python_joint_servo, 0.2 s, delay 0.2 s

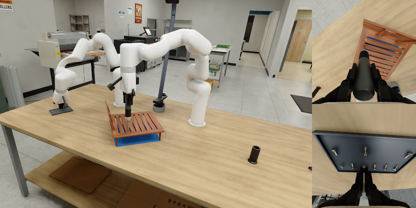R joints 89 -28 -127 131 -69 46 -55, 381 -659 31, -14 -35 -93, 93 -38 0, 2. L joints 30 13 3 93 -1 74 4, 519 34 275, 1 0 -100, -50 -87 0, 32. Camera 1315 540 646, -85 -37 -38, -42 91 5
right.servo_j([1.550, -0.492, -2.219, 2.290, -1.198, 0.810, -0.957])
right.gripper.move(0.002)
left.servo_j([0.524, 0.233, 0.058, 1.617, -0.022, 1.289, 0.064])
left.gripper.move(0.032)

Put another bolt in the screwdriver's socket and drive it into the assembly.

right.servo_j([1.551, -0.494, -2.221, 2.289, -1.201, 0.811, -0.955])
right.gripper.move(0.000)
left.servo_j([0.522, 0.244, 0.057, 1.602, -0.021, 1.291, 0.059])
left.gripper.move(0.000)
